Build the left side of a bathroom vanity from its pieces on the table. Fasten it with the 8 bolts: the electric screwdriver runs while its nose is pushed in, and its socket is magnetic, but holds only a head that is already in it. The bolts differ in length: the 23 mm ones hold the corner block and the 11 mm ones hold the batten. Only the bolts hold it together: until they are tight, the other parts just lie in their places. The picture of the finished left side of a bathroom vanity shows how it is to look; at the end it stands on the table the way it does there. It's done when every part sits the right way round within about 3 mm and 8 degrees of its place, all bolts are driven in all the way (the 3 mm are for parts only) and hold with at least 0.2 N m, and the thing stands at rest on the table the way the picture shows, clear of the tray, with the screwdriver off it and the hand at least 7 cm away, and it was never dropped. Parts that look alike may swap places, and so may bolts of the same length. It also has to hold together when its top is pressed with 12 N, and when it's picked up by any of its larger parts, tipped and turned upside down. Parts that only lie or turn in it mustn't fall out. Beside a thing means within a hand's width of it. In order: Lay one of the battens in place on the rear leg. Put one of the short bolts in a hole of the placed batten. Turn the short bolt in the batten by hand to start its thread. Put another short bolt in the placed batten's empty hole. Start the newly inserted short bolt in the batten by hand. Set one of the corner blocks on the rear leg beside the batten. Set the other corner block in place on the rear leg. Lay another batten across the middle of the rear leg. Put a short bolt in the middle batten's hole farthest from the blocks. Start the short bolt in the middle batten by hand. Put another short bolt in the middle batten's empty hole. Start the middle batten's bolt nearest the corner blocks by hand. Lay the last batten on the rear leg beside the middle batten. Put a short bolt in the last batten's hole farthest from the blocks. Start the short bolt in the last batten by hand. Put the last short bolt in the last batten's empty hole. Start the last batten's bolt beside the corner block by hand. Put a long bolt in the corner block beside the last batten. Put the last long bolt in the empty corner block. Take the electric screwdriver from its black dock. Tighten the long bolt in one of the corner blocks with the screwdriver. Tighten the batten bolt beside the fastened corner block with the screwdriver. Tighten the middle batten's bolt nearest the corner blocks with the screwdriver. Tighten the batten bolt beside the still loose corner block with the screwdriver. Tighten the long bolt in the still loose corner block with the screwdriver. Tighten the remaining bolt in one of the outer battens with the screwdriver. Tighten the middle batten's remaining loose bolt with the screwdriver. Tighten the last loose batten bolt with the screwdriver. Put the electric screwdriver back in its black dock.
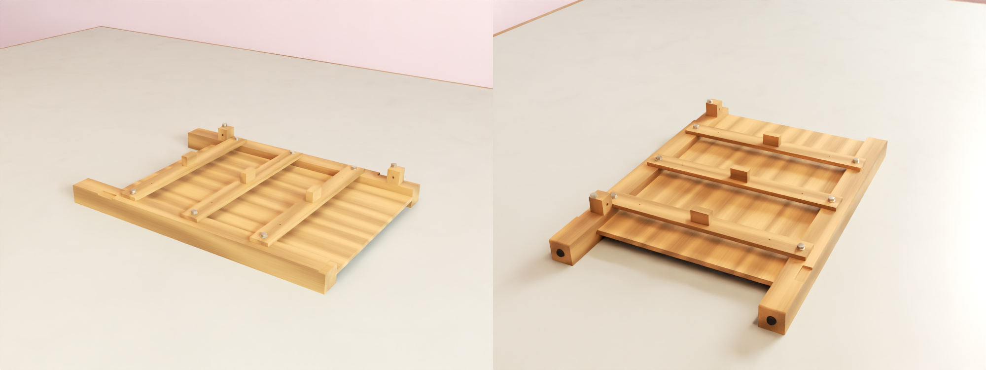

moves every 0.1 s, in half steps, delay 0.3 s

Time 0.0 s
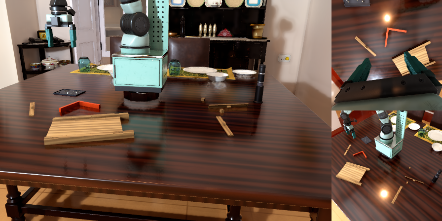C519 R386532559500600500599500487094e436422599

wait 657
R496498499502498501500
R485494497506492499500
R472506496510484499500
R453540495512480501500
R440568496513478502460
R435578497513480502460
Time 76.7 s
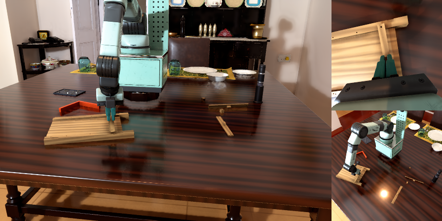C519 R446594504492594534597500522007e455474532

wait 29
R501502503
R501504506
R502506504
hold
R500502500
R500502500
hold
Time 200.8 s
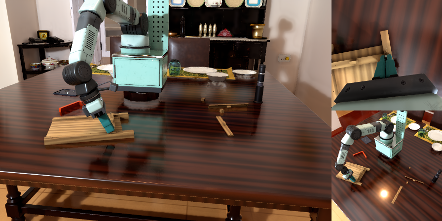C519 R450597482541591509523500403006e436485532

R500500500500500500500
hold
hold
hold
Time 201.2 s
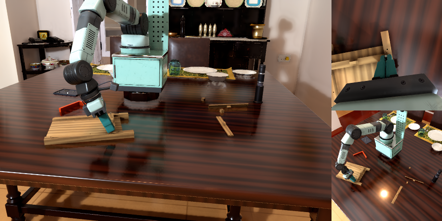C519 R450597482541591509523499403006e436484532

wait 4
R500500500500500500514
R500500500500500500505
hold
hold
hold
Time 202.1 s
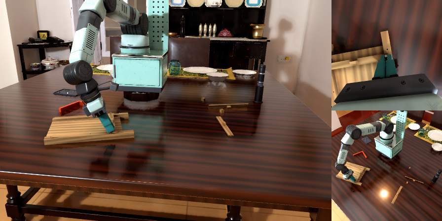C519 R450597482541591509523499403020e436484532

hold
hold
hold
hold
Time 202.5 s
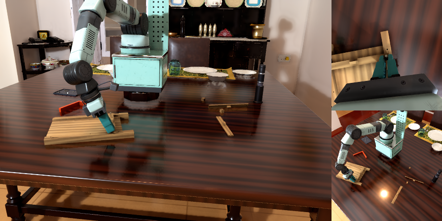C519 R450597482541591509523499403011e436484532

hold
hold
hold
hold
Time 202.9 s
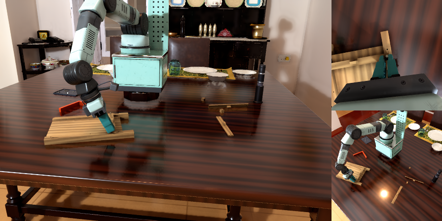C519 R450597482541591509523499403011e436484532

hold
hold
hold
hold
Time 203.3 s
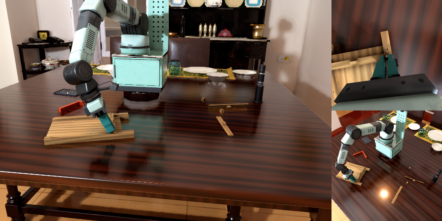C519 R450597482541591509523499403011e436484532

hold
hold
hold
hold
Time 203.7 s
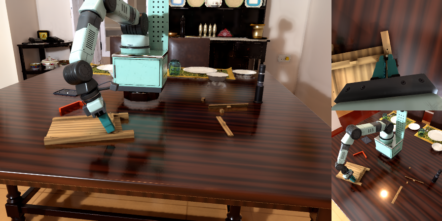C519 R450597482541591509523499403011e436484532

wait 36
R498494499499500504500
R494478498499500509500
R494470498496500517509
R498472499494500527500
R506480499494500534500
R510492499493500536500
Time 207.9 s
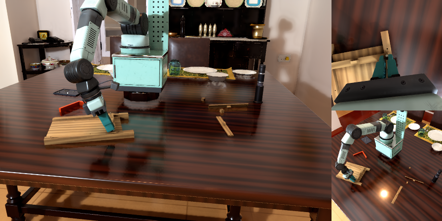C519 R449594481537593508522499403011e439479533

R512506501494500534500
R509520501493500532500
R503522502494482523500
R502512501495444511500
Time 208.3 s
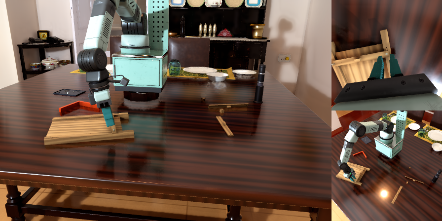C519 R451591481513599503523500403020e456472533

R498502499498418503500
R500500500500408500500
R502500501500406500500
R500500500500404500500
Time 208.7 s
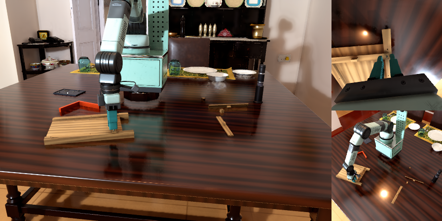C519 R452594481500600499555500417020e460472533

R500500500500404500500
R500500500500406500500
R500500500500406500500
R500500500502404501500
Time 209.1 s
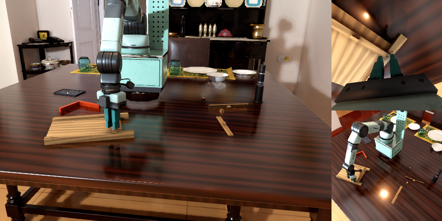C519 R452594481500600499594500465020e453472533

R500500500502406501500
R500500500500404500500
R500500500500406500500
R500500500500406500500
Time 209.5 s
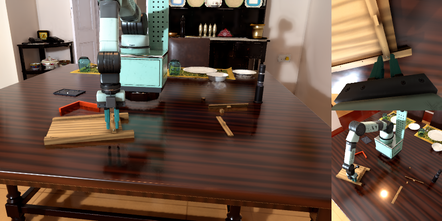C519 R452594481500600500594501534020e446473534

R500500500500404500500
R500500500500406500500
R500500500500404500500
R500500500500404500500
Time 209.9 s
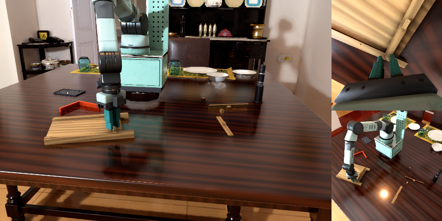C519 R452594481500600500542501591020e439475535

R500500500500406500500
R500502500500406500500
R500500500500406500500
R500500500500406500500
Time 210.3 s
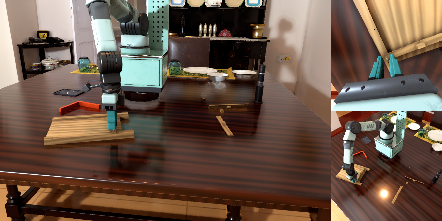C519 R452594481500600499481500598020e432477535

R500500500500404500500
R500500500500406500500
R500500500500416500500
R500500500500454500500
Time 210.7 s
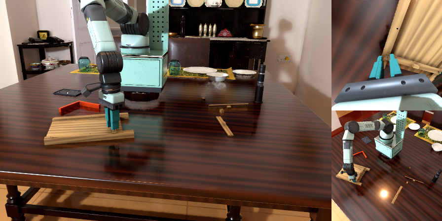C519 R452594481500600499421500562020e426480536

R500500500500486500500
hold
hold
Re512492496
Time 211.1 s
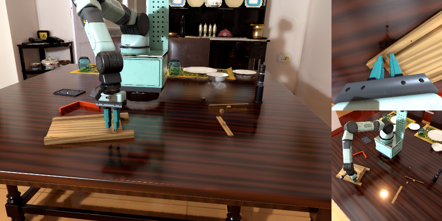C519 R452594481500600499402500519020e423482537

hold
hold
R500500500
hold
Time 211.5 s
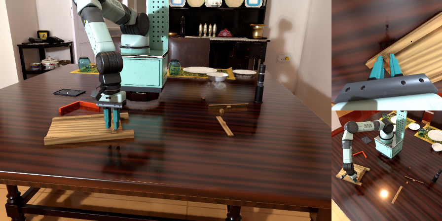C519 R452594481500600499402500519020e425481537

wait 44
R500502500
R499506502
R499510502
R501510503499500502500
R501510503
R500506500
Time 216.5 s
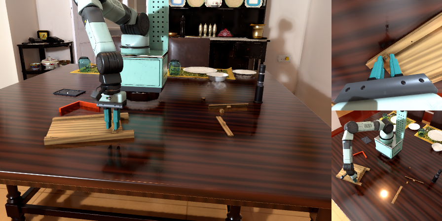C519 R452595482500600500402500519020e425482536

R500504500502500501486
R500502500
hold
hold
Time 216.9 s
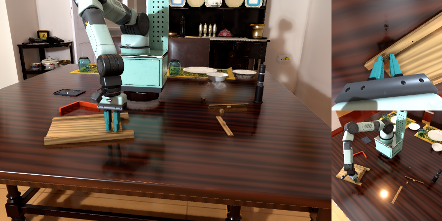C519 R452597482499600499402499519020e426483536

hold
hold
R500500500500500500497
hold
hold
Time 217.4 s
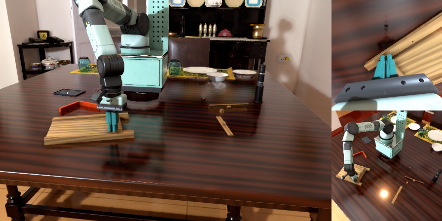C519 R452597482499600500402499519007e426483536

hold
hold
Re516488498
hold
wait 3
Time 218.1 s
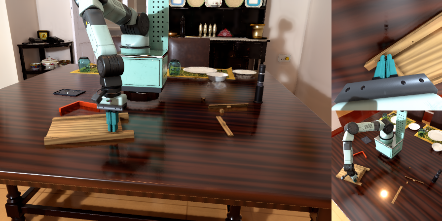C519 R452597482499600500402499519006e428481535

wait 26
R500502500
hold
R500502500500498500500
R500504500500472500500
R500502500500440500500
R500502500500422500500
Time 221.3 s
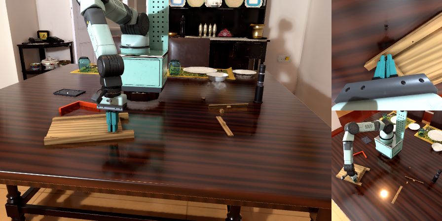C519 R452597482499600500402499519006e428482535

R500502500500422500500
R500502500500476500500
R500502500500544500500
R500502500500584500500
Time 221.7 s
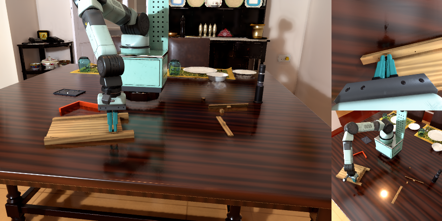C519 R452597482499600499405498469006e424484536

R500500500498594499500
R500502500498594499500
R500502500500594500500
R500502500499592502500
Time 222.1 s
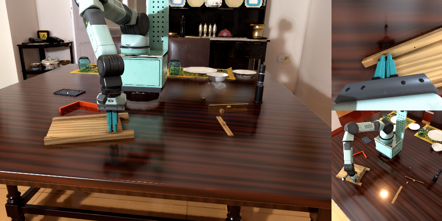C519 R452597482499600499401499516006e428481535

R500500500499594502500
R499500502497594501500
R499502502498592499500
R499502502500592500500
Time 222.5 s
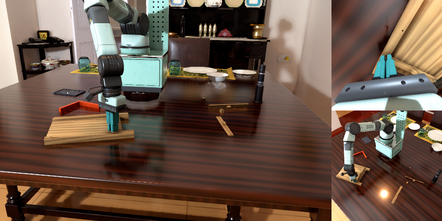C519 R452597482499600500435499576006e434478534

R499502502500594500500
R499502502500594500500
R497502501500592500500
R497502501500592500500
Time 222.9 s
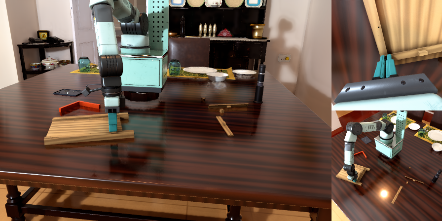C519 R452597482499600499499501600006e440476534

R497502501501592503500
R497500501501590503500
R499502502500592500500
R499502502500594500500
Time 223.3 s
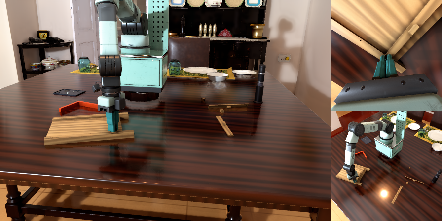C519 R452597482499600499563501578006e447475533

R499502502500594500500
R499502502499592502500
R499502502499594502500
R501502503500592500500
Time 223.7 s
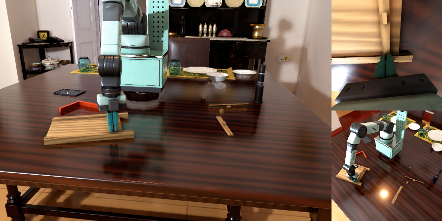C519 R452597482499600499599501511006e454474532

R501502503500590500500
R501502503500592500500
R502502501500590500500
R502502501500592500500
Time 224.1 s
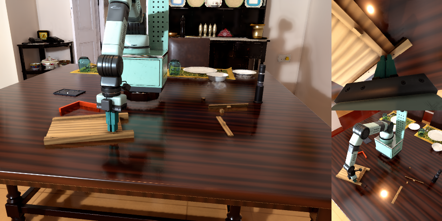C519 R451597482499600499588501452006e461474532

R499502502500594500500
R499502502498592499500
R502502501498590499500
R502502501500592500500
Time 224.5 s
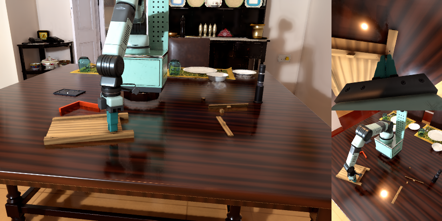C519 R451597482499600500537500407006e468476532

R502502501500594500500
R502502501500594500500
R502502501500590500500
R500502500500590500500
